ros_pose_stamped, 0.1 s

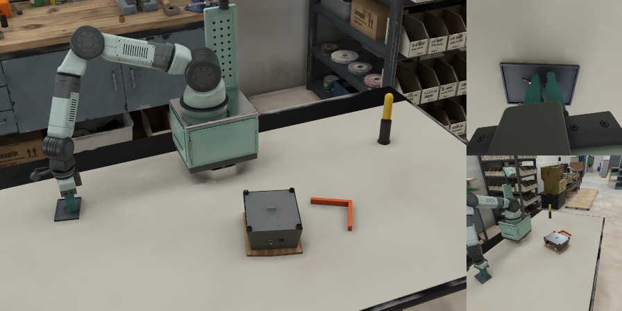R 68 -519 20, 0 0 -100, 100 1 0, 11. Camera 1723 -533 1198, -79 28 -54, 35 94 -3
pose: {position: {x: 0.0675, y: -0.5191, z: 0.0200}, orientation: {x: -0.704, y: -0.710, z: 0.000, w: 0.001}}
gripper: {position: 0.0107}

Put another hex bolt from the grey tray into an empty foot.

pose: {position: {x: 0.0675, y: -0.5191, z: 0.0170}, orientation: {x: -0.704, y: -0.710, z: 0.000, w: 0.001}}
